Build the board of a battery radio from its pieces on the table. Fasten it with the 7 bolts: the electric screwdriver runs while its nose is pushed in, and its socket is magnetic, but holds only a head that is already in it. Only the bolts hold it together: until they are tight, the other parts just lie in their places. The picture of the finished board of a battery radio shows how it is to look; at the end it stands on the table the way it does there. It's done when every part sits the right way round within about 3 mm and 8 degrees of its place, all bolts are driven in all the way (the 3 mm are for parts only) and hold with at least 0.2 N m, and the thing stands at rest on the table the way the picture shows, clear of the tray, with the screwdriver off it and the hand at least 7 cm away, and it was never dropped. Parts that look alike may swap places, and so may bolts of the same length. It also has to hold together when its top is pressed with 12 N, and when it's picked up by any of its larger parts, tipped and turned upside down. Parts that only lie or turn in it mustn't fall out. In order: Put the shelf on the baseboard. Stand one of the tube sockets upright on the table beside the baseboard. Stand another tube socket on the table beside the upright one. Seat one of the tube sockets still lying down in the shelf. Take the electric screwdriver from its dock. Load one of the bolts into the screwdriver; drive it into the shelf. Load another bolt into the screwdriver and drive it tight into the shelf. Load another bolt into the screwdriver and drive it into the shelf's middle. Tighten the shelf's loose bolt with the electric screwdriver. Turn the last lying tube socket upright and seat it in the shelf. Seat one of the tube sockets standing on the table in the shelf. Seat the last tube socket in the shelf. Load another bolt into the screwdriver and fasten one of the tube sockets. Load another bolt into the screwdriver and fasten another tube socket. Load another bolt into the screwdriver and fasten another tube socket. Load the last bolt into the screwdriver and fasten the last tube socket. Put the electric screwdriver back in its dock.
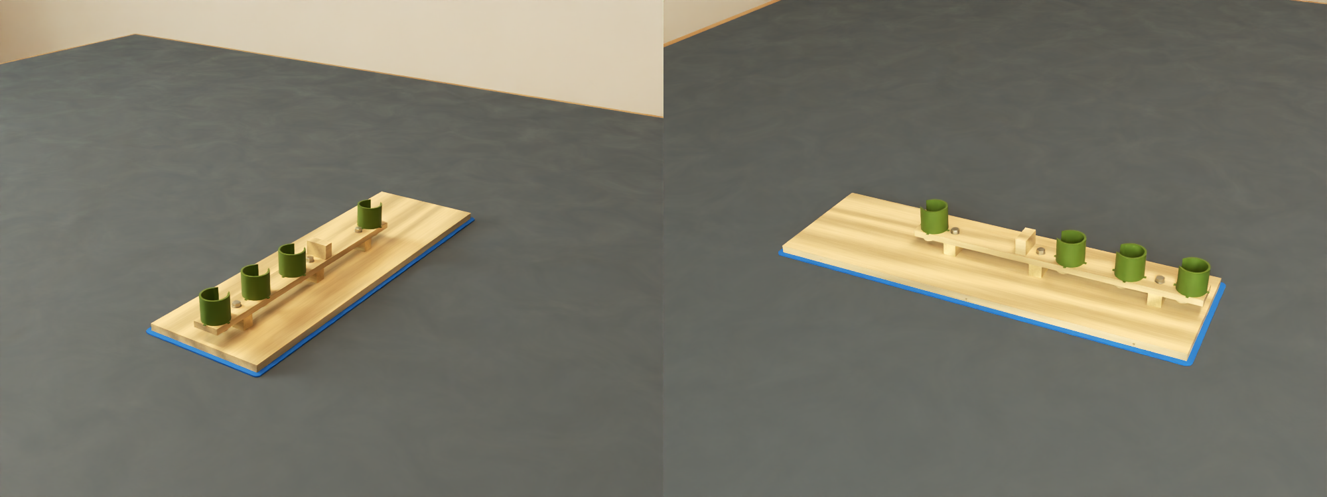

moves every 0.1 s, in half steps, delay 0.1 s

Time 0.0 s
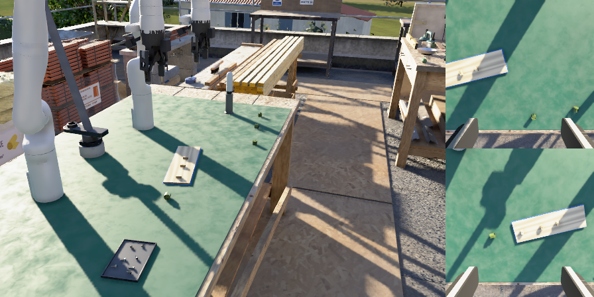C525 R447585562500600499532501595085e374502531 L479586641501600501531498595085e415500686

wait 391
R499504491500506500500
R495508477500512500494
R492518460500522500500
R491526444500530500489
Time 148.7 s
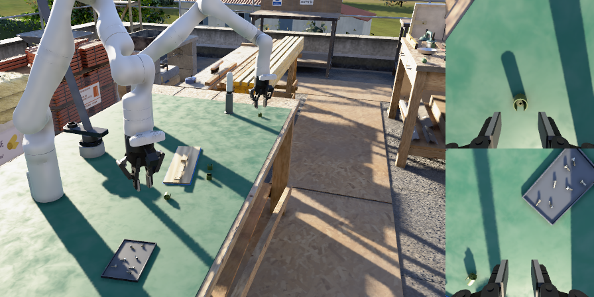C525 R446639486501600501415501447026e407513536 L552662728499600499408499460042e486540715

hold
hold
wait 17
L500504500
L501508498
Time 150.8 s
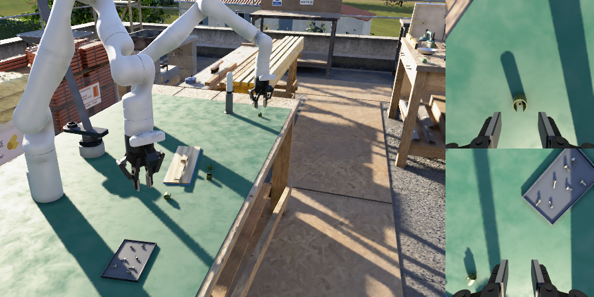C525 R446639486501600501415501447026e407513536 L552662728499600499408499460042e486540715

L499516497
L498522499
L499526502
L500528500
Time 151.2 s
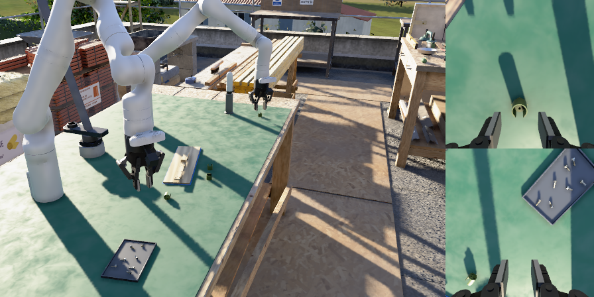C525 R446639486501600501415501447026e407513536 L551666727499600499408499460042e487542716

L500526500502500501500
L498522499
L500514500500500500500
L501506503
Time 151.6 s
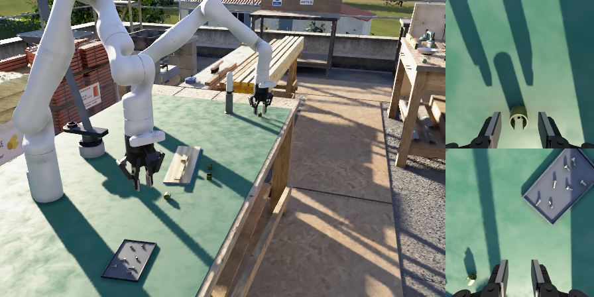C525 R446639486501600501415501447026e407513536 L551671727498600500408498460042e489544716

hold
L500502500
L500502500500500500460
L500500500500500500460
L500498500500500500460
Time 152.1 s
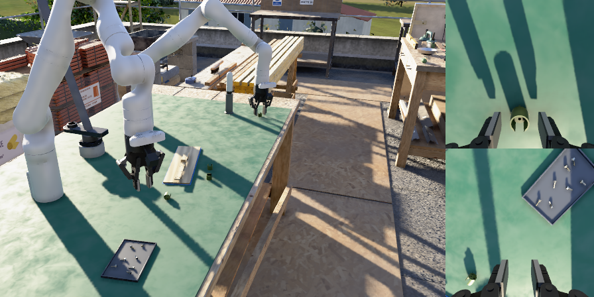C525 R446639486501600501415501447026e407513536 L551671727498600500408498460042e489544716

hold
L500500500500500500477
hold
hold
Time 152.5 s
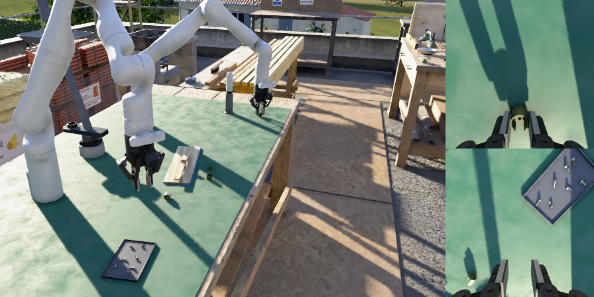C525 R446639486501600501415501447026e407513536 L551671727498600500408498460020e489544716

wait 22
L500496500
L500488500
L499474496
L495462490
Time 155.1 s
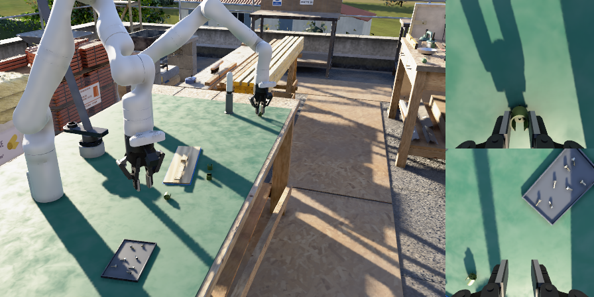C525 R446639486501600501415501447026e407513536 L551669727499600500408499460020e488543716

L487450477500504500500e478464476
L480440464
L475436449500506500500
L466442438499508502500
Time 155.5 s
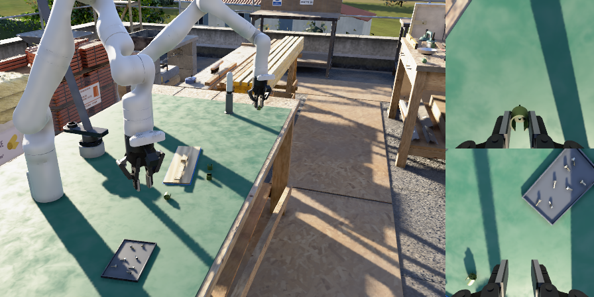C525 R446639486501600501415501447026e407513536 L547657720499600500407499463020e482533710

L458456423499508502500
L458468417502508501500
L454484409502508501500
L452494404500508500500
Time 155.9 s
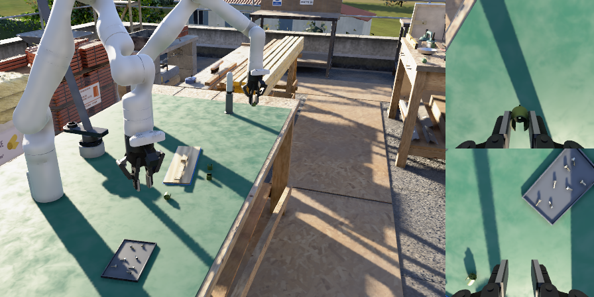C525 R446639486501600501415501447026e407513536 L538650703499600500405499468020e474524701

L448496404500508500500
L447494406499508502500
L447494406499508502500
L447498406500508500500
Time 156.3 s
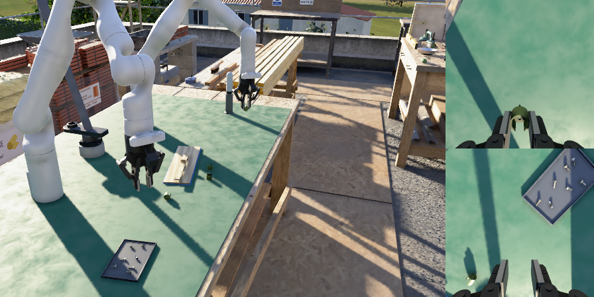C525 R446639486501600501415501447026e407513536 L527649682498600500403498474020e467518691

L445500406500508500500
L449498405498508499500
L450498403498508499500
L450500403500508500500
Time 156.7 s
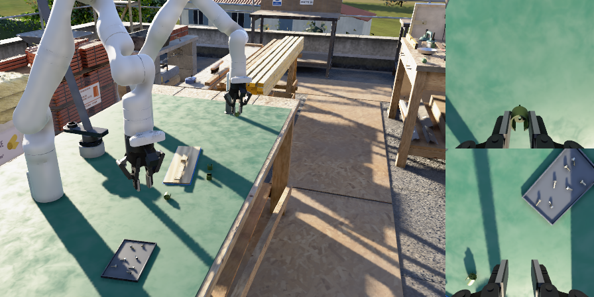C525 R446639486501600501415501447026e407513536 L516649662499600500402499480020e462515682

L451500406500508500500
L453500406500508500500
L451502406499508502500
L447506406500508500500
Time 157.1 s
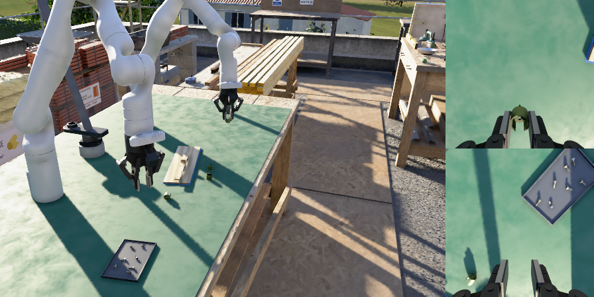C525 R446639486501600501415501447026e407513536 L506649642498600500401498485020e458514673

L446504408500508500500
L447500406500508500500
L449498405500508500500
L449502405500508500500
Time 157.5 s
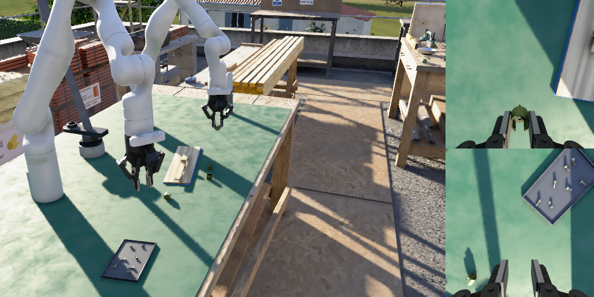C525 R446639486501600501415501447026e407513536 L494649622498600501400499491020e455514663

L449502405500508500500
L451500406498508499500
L449500407498508499500
L449502407500508500500
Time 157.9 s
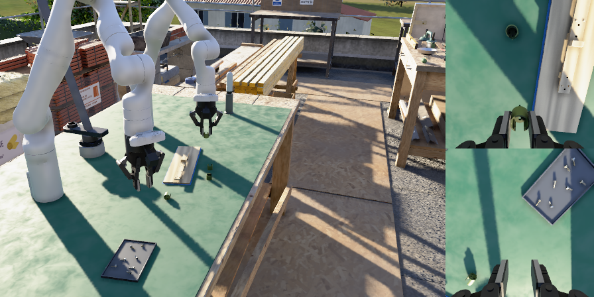C525 R446639486501600501415501447026e407513536 L484649602499600500400499497020e452517652

L447502406500508500500
L445506406500508500500
L449508405498508499500
L453516408500508500500
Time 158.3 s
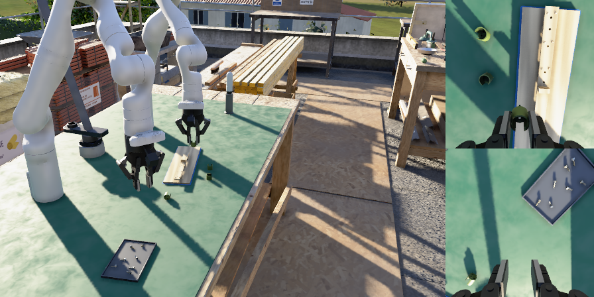C525 R446639486501600501415501447026e407513536 L472650581499600501400499503020e449522639

L459524421500508500500e485534438
L463530433500506500500
L475534454498504499500
L484536472
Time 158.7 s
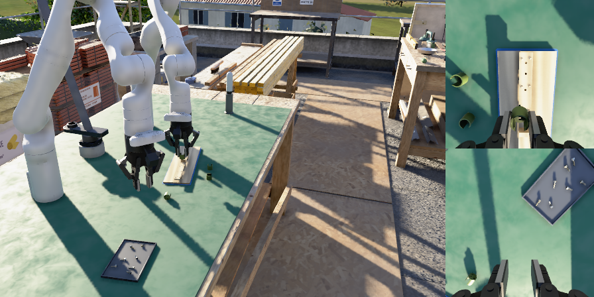C525 R446639486501600501415501447026e407513536 L465656567499600501400499507020e447529627

L492536485
L496532492
L499524497
L497516501
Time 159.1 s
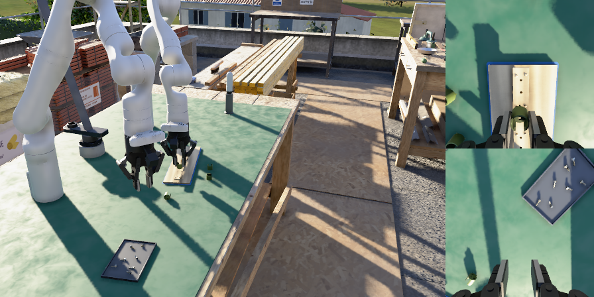C525 R446639486501600501415501447026e406513536 L463663565499600501400499507020e448532623

L500508500
hold
hold
hold
hold
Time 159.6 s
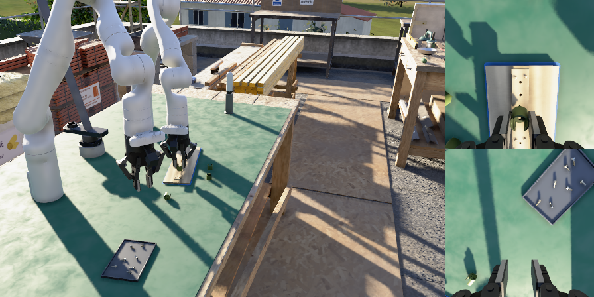C525 R446639486501600501415501447026e407513536 L463664565499600500400499507020e448533623

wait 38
L497502501
L497506501
L497508501
L499508502
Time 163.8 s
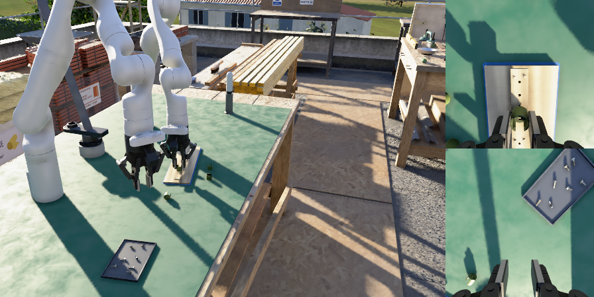C525 R446639486501600501415501447026e407513536 L463665565499600500400499507020e448533623

L500506500
L501506498
L500506500
L500500500
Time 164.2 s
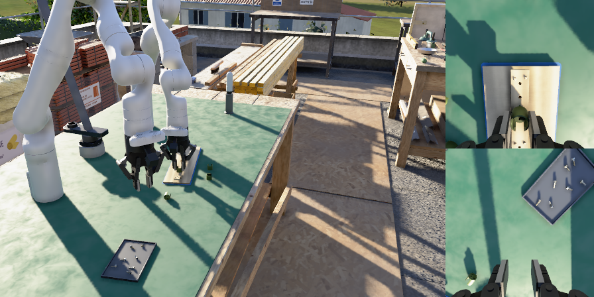C525 R446639486501600501415501447026e407513536 L463666565499600500400499507020e448533622

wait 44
L500500500500500500515
L500500500500500500513
hold
hold
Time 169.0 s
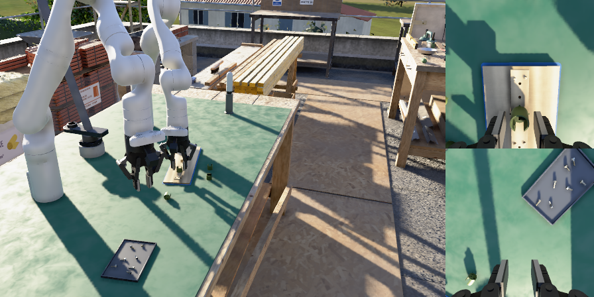C525 R446639486501600501415501447026e407513536 L463666565499600500400499507033e448533622

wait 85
L499498502
L499492502
L499484502
L499470502
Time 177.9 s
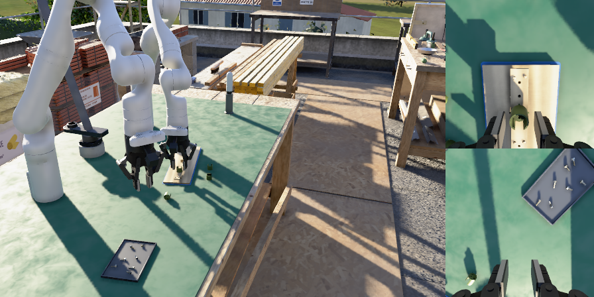C525 R446639486501600501415501447026e407513536 L463665565499600500400499507033e448532623

L502458507500496500504
L503442516500490500500
L506428527502484501500
L511418537502476501500
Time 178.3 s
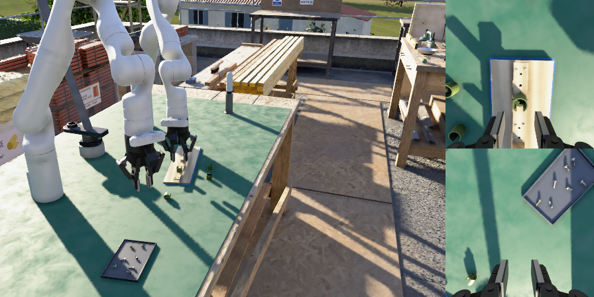C525 R446639486501600501415501447026e407513536 L463655568499600500400499502037e445526630

L515412545500470500503
L517412550499466502500
L517412550499466502503
L515412551502466501500
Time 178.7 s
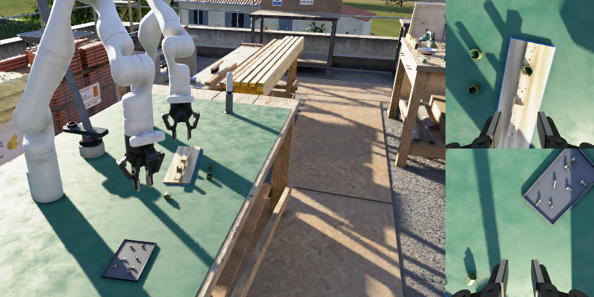C525 R446639486501600501415501447026e407513536 L467636578499600499402498480043e440515643

L513412551502466501503
L514412553502466501500
L517416556502466501500
L521428564502466501500
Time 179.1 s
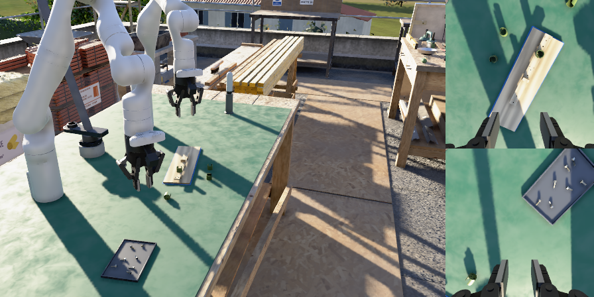C525 R446639486501600501415501447026e407513536 L469617589499600499410498456046e433508656

L524446573502466501505
L525466584502466501500
L524480592500466500503
L526492599500466500500
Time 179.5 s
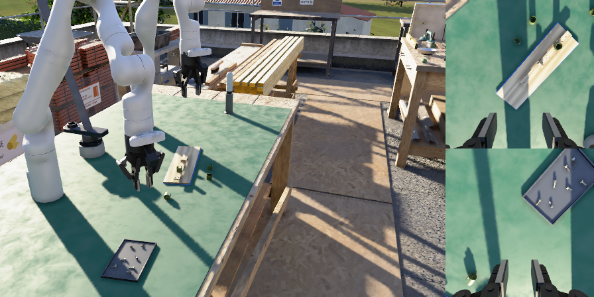C525 R446639486501600501415501447026e407513536 L474607606499600499424499435054e427504667

L527496602500466500500
L527498604502466501503
L527496604502466501506
L529496602500466500500
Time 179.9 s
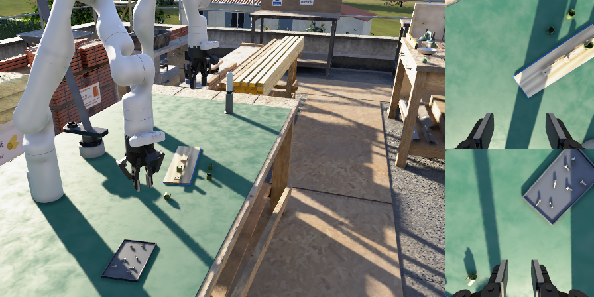C525 R446639486501600501415501447026e407513536 L480606628499600499443498418060e422501677

L529498602500466500500
L529500602502466501500
L529502602502466501500
L530502601500466500500
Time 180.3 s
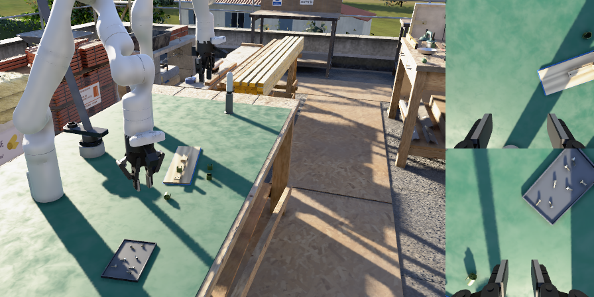C525 R446639486501600501415501447026e407513536 L486606650499600499465498406060e418501683

L528504600500466500503
L529504602502466501500
L529500602502464501500
L530498601500464500500
